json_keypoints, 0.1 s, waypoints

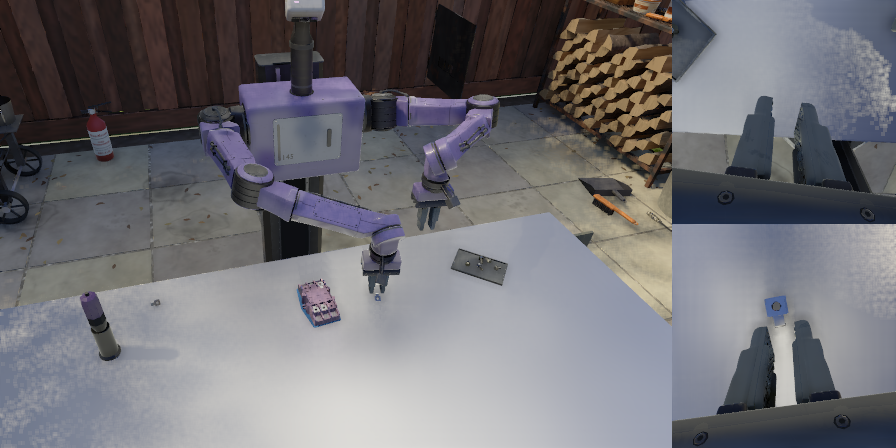R 494 98 24, -8 2 -100, -21 -98 0, 19. L 430 250 162, 0 0 -100, -11 -99 0, 20. Base. Camera 1320 -309 958, -74 25 -62, 29 96 4
{"right": {"points": [503.2, 96.3, 143.7, 498.1, 117.1, 24.0, 489.9, 79.2, 24.1]}, "left": {"points": [430.1, 250.5, 281.6, 427.4, 230.3, 161.7, 431.8, 270.1, 161.6]}, "base": [0.0, 0.0, 0.000]}

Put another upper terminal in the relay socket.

{"right": {"points": [504.3, 96.1, 138.9, 498.3, 117.4, 19.4, 490.2, 79.4, 19.4]}, "left": {"points": [429.6, 250.0, 281.9, 426.8, 229.8, 161.9, 431.2, 269.6, 161.8]}}
